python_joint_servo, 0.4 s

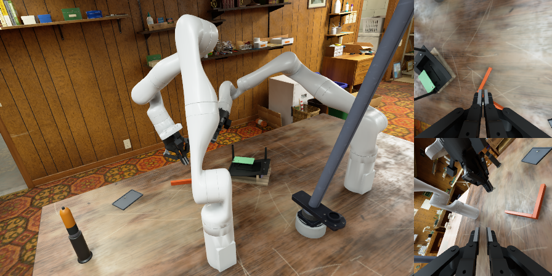R joints 9 64 -36 59 -31 81 55, 452 121 217, -63 66 -42, 63 11 -77, 12. L joints 25 27 45 108 -32 73 34, 406 292 185, -19 -29 -94, -5 96 -28, 2. Camera -446 567 708, 82 -37 -44, -45 -89 -9
right.servo_j([0.150, 1.124, -0.625, 1.036, -0.548, 1.417, 0.966])
right.gripper.move(0.012)
left.servo_j([0.430, 0.473, 0.784, 1.878, -0.563, 1.277, 0.590])
left.gripper.move(0.002)

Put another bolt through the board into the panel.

right.servo_j([0.096, 1.326, -0.862, 0.997, -0.520, 1.414, 1.357])
left.servo_j([0.428, 0.410, 0.640, 1.875, -0.557, 1.311, 0.905])
left.gripper.move(0.000)
